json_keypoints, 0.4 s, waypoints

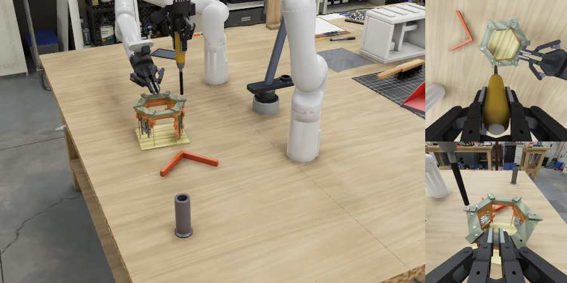R 422 -49 152, -3 91 -42, 100 3 0, 8. L 354 39 326, 0 0 -100, 28 -96 0, 30. Camera 864 1395 827, -36 -78 -51, -91 42 0
{"right": {"points": [425.5, -157.6, 201.7, 407.9, -49.0, 151.8, 435.9, -48.1, 151.8]}, "left": {"points": [354.4, 39.8, 446.4, 361.5, 15.5, 326.5, 347.3, 63.2, 326.3]}}

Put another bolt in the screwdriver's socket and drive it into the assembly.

{"right": {"points": [425.5, -157.4, 201.8, 407.4, -48.9, 151.8, 436.4, -47.9, 151.8]}, "left": {"points": [356.7, 39.6, 447.4, 358.6, 30.0, 327.3, 352.9, 49.2, 327.4]}}
